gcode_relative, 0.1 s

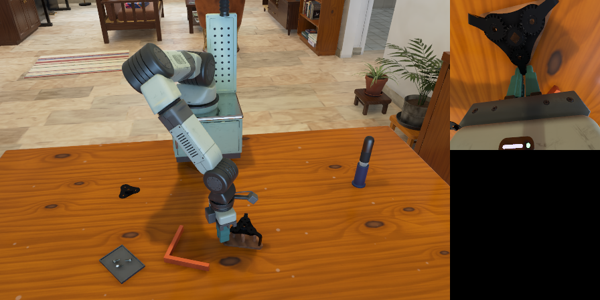R 464 17 38, -1 1 -100, 97 26 -1, 10. Camera 1198 -45 817, -83 8 -55, 10 99 -1

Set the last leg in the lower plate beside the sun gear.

G91 G1 X0.0 Y0.0 Z0.0 A0.0 B0.0 C0.0 S20.4
